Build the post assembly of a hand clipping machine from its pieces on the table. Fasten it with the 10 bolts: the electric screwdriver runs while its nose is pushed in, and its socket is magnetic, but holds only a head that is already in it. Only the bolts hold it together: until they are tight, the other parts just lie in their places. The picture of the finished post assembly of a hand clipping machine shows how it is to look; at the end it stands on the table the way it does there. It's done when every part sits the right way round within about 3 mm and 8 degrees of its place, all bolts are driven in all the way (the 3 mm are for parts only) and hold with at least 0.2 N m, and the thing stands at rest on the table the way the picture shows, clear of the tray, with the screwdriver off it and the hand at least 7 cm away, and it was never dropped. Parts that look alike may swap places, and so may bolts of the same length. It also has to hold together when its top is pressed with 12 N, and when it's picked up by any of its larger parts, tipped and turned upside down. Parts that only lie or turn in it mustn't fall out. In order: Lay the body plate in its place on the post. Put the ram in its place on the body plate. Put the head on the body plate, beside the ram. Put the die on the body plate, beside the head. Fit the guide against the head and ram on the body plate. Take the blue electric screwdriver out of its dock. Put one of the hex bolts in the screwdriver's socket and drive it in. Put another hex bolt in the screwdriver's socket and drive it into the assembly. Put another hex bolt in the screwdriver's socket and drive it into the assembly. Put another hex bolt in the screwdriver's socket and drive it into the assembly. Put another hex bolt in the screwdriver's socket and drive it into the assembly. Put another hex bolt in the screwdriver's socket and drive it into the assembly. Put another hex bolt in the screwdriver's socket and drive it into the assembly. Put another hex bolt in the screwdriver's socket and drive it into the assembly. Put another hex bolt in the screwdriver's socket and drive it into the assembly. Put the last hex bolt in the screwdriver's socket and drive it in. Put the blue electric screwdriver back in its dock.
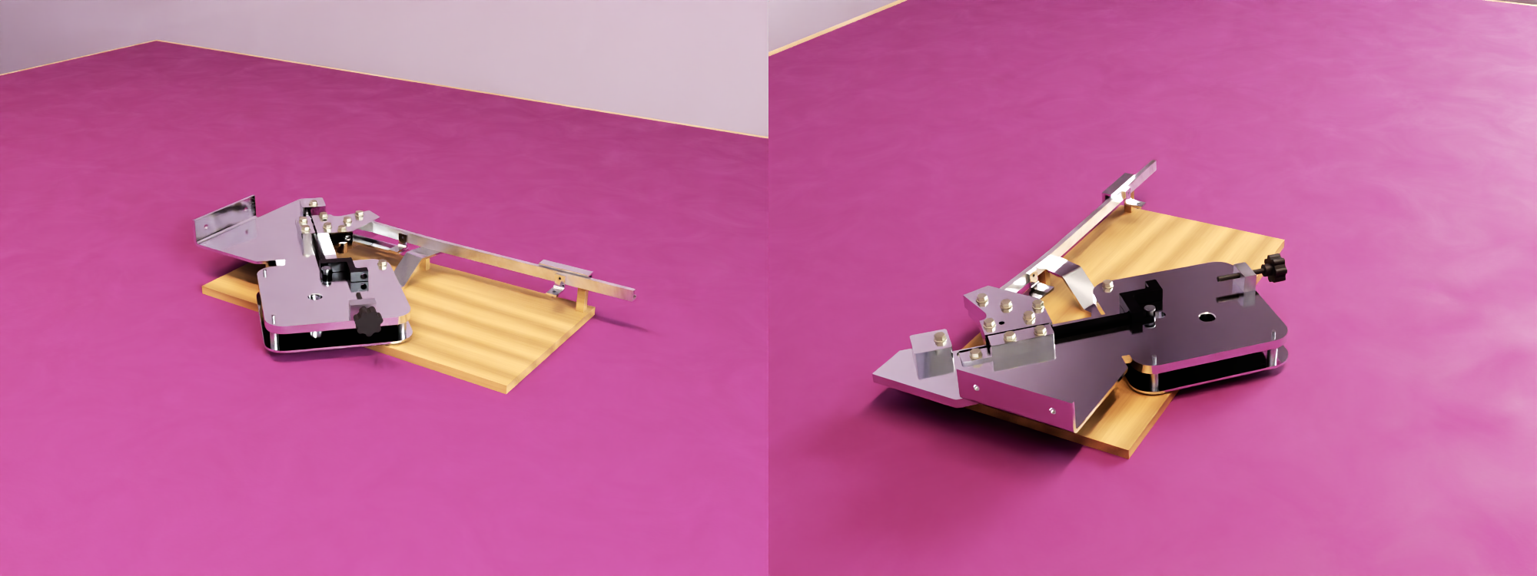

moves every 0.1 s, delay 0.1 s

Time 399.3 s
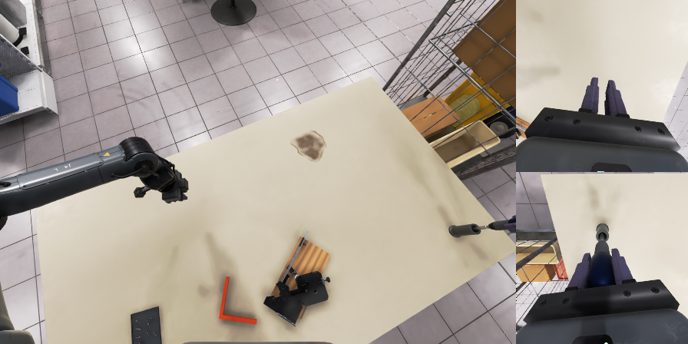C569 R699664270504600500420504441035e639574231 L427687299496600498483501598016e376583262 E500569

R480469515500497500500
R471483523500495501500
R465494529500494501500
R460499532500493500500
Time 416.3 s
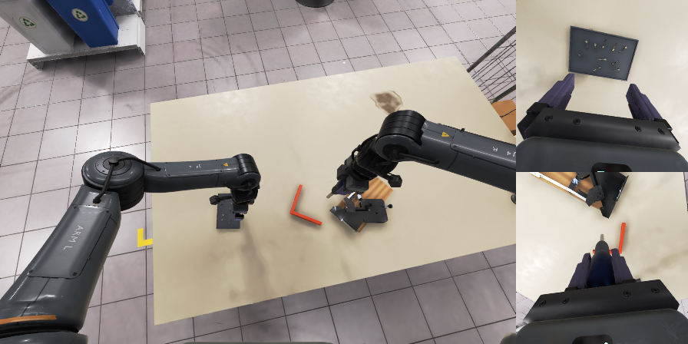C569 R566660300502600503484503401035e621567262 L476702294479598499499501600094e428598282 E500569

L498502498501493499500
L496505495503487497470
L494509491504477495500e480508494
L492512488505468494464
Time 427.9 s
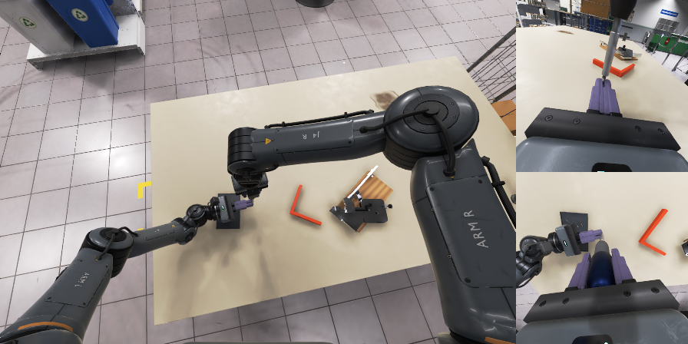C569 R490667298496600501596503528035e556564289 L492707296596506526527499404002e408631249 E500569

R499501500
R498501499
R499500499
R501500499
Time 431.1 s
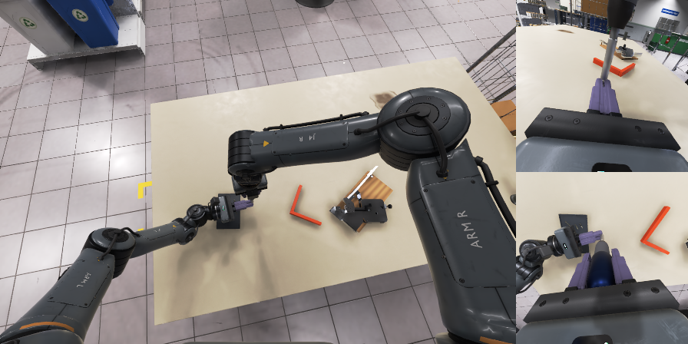C569 R490670298497600501597503526035e554564289 L492708296596507527527499404001e409632249 E500569

hold
R501501500
hold
hold
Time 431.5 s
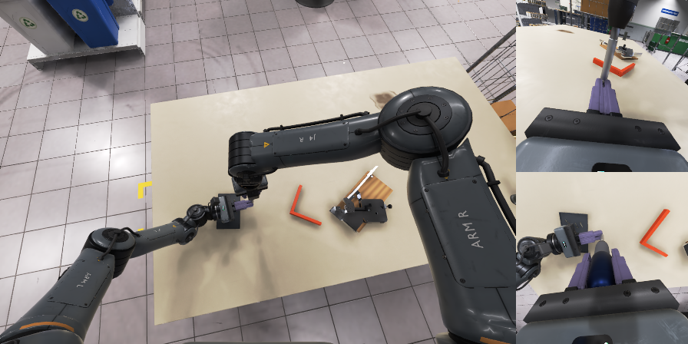C569 R490670298496600502596503528035e554564289 L492708296596507526527499404002e409632249 E500569

R500501500
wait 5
L500499500500500500515
hold
hold
hold
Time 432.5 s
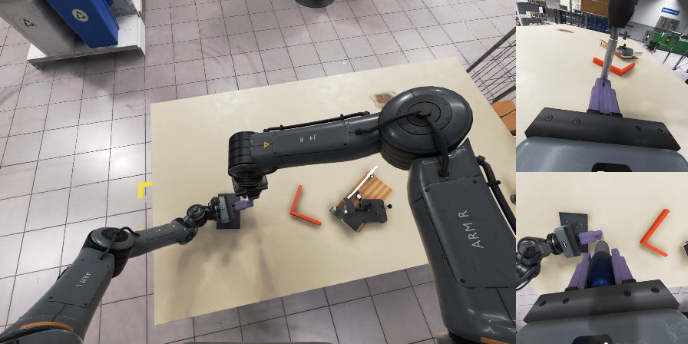C569 R490670298496600502596503528035e554564289 L492708296596507527527500404002e409631249 E500569

hold
hold
hold
hold
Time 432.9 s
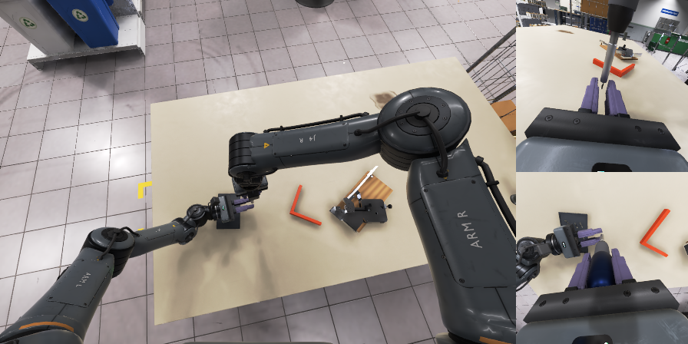C569 R490670298496600502596503528035e554564289 L492707296596507526527500404017e409631249 E500569

hold
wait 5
R500498501
R500494501
R500489500
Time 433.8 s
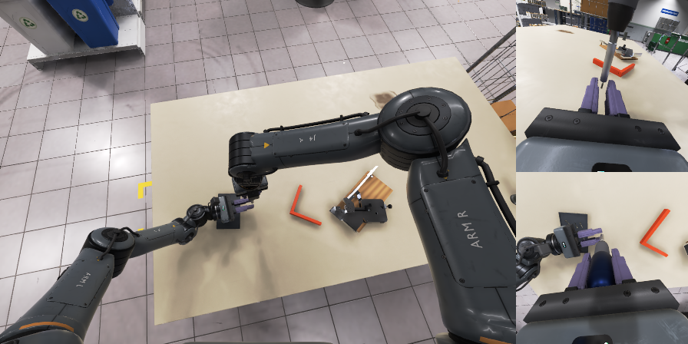C569 R490670298496600502596503528035e554564289 L492708296596507526527499404017e409632249 E500569

R501485499
R501484498e503487499
R502487497 Le498502501
R502491497 Le502501498
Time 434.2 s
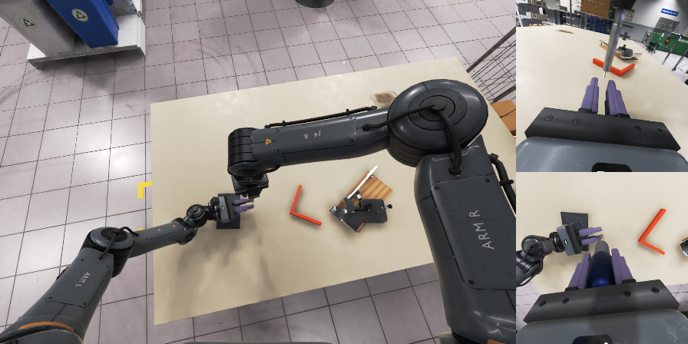C569 R490663298496600502596503528035e555559289 L492707296596507527527499404017e408631250 E500569

R501495498 Le506500495
hold
hold
hold
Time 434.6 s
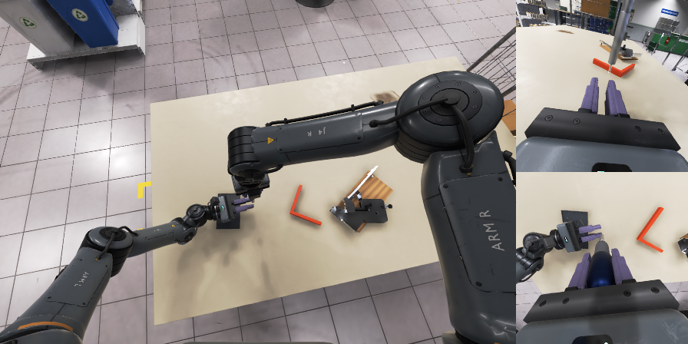C569 R491662297496600502596503528035e556558289 L492707296596507526527499404017e408631249 E500569

hold
hold
hold
hold
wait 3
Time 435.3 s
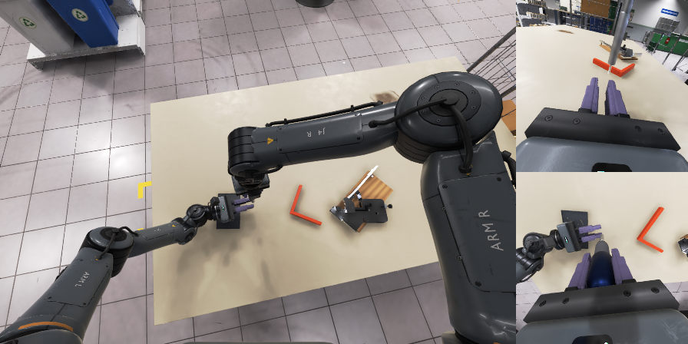C569 R491662297496600502596503528035e556558289 L492707296596507526527499404017e408631249 E500569

hold
hold
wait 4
R502499500
R507499501500501500500 L498497500
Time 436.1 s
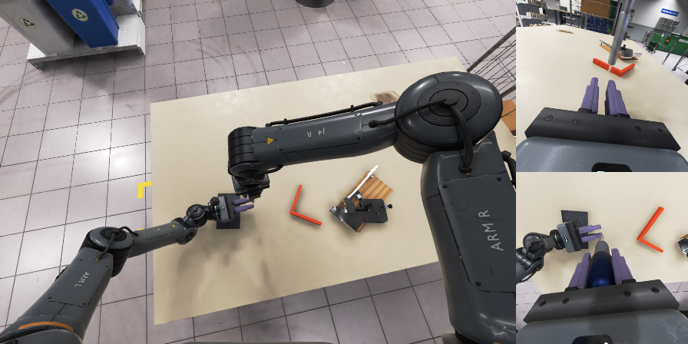C569 R491662297496600502596503528035e556558289 L492707296596507526527499404017e408631249 E500569

R515499502500502500500 L495494499
R527499503500503500500 L490490499
R539499504500505500500 L487489498498500501500
R545500503499506500500 L486491497490499505500
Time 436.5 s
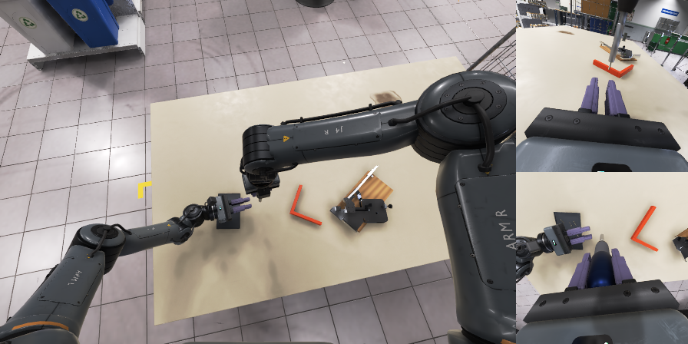C569 R500662298496600502597503524035e563557289 L489704295596507527527499404017e405628251 E500569

R546500501499506500500 L487495496482498509503e466466514
R545500501500506500500 L488501497478496512500e468468509
R547500502500506500500 L492505496476495514500
R549501503500506499500 L495507496476494514494
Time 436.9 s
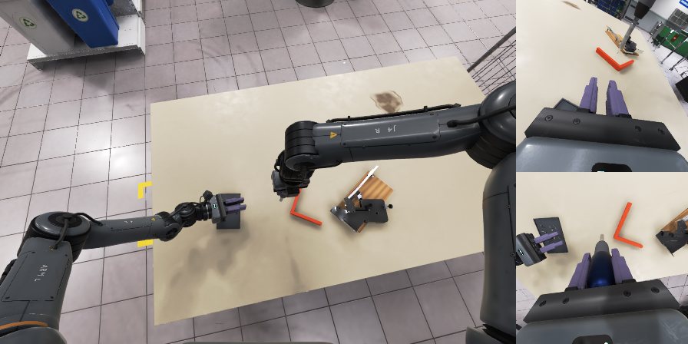C569 R520662298496600502599504515035e582556286 L483702294592528527533477408020e392616256 E500569

R550502505500507499500 L495507498477493514500
R548502503500507500500e538497481 L493508497477491515500
R548501502500506500500 L492507497478490515500
R548501503500506500500e540508475 L493506497479489515500
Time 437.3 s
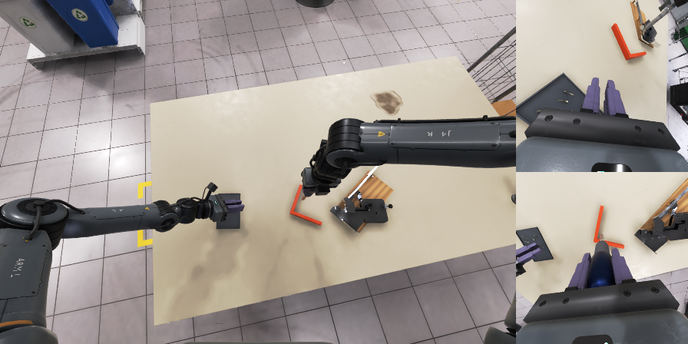C569 R542663300496600502600503505035e599555279 L481705293580556522551457426014e387605260 E500569

R548502503500506500500 L493505498480487516500
R548502502500506500500 L492505497481486516500
R548501501500506499500e533509470 L492505497482485516497
R547500501500507499500 L492505497483484517500
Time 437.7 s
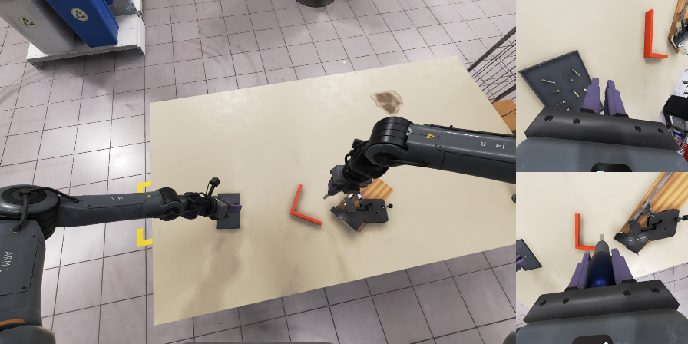C569 R564663301497600503600503495035e616557267 L478707292560578516575453453011e387598265 E500569

R546500500500507500500 L492505497484483517500
R547500501500506500500 L492505498486483517500
R548502501500506500500 L491506498487482518500e527498513
R548503502500506500500e517504475 L491505498489481519500
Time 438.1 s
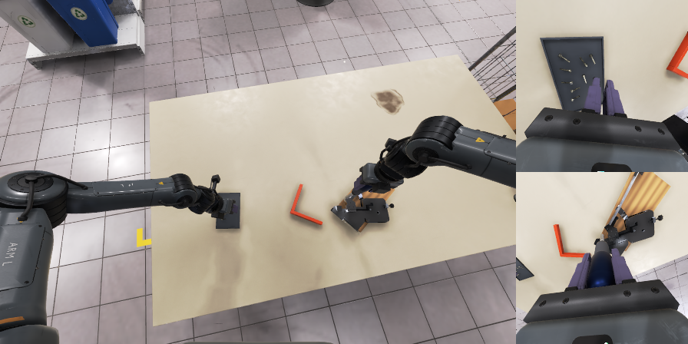C569 R584663301497600503599503486035e628559254 L474709292534594509593467484011e393596271 E500569

R548505503500506499500 L492504498490481519503
R542510501500506499500 L492504496492483517500
R532512503501504500500 L494502497494486514500
R517516502500502500500e502510496 L496502499496490510500
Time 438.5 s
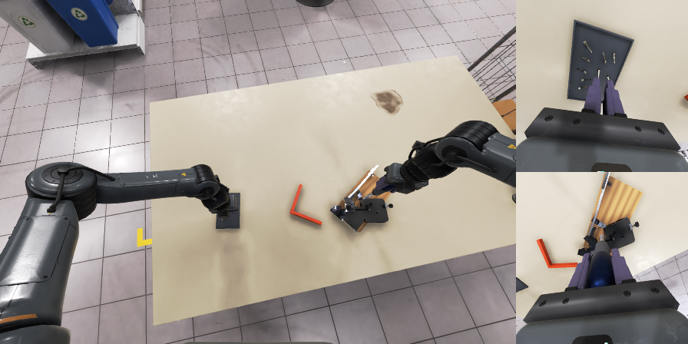C569 R604667303498600503597503477035e634562245 L470711291507600502599493513011e405598276 E500569

R505514501 L498501499498494506503e515500503
R499507501e499505502 L498500499499497503495
Le506496499
R501500499e501504498
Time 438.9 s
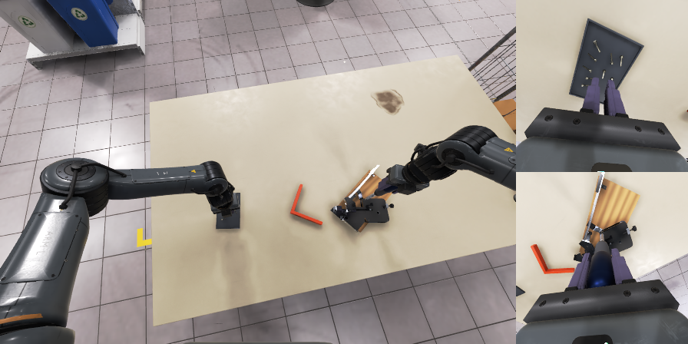C569 R607671303498600503597503476035e634563245 L469711291499600499598501522010e410597278 E500569

Le502498498
Re501503498
hold
hold
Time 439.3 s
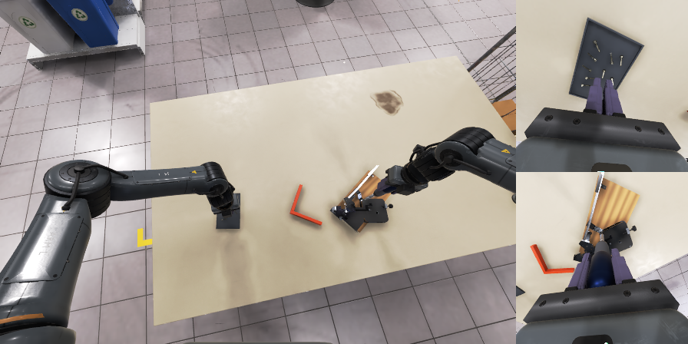C569 R607672303498600503597503476035e634565245 L469712291499600499598501522008e411598278 E500569

hold
hold
hold
hold
L500500500
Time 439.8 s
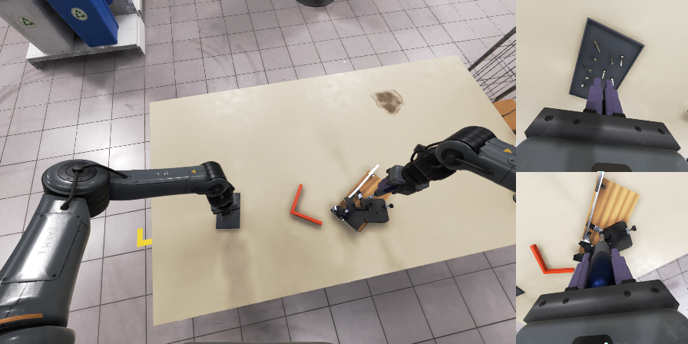C569 R607672303498600503597503476035e634565245 L469711291499600499598501522008e410599278 E500569

hold
hold
hold
hold
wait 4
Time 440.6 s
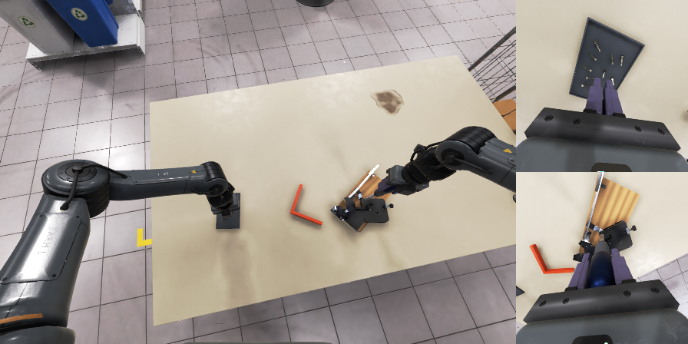C569 R607672303498600503597503476035e634565245 L469711291499600499598501522008e410599278 E500569

R500500500
R500501500
R500501500
R500501500
R501501500
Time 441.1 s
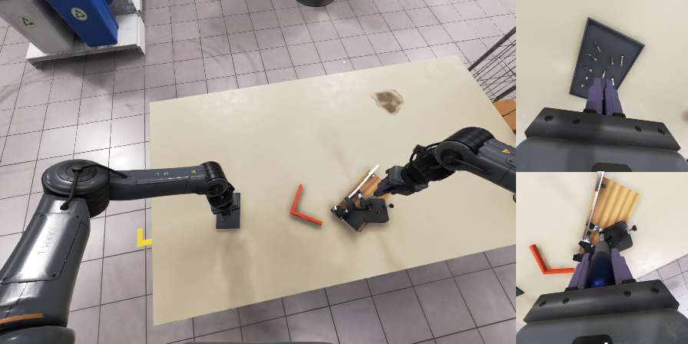C569 R607673303498600503597503476035e634565245 L469711291499600499598501522008e410599278 E500569

R501501501
R501501501
R501502500
R500503499
